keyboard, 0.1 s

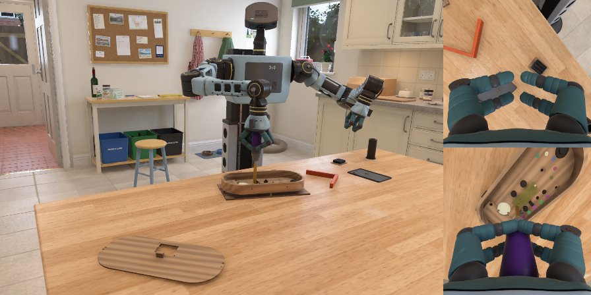R 130 315 1184, 0 100 -2, 86 -1 -51, 0, tips 19 -5 106, 19 6 106, -19 14 108, -19 -13 108. L 570 295 1496, -34 94 7, 19 0 98, 8, tips 19 12 109, 19 -12 109, -19 -12 109, -19 12 109. Base. Camera 1228, 1 25 97, 100 -2 0

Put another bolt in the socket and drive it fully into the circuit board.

R> f1
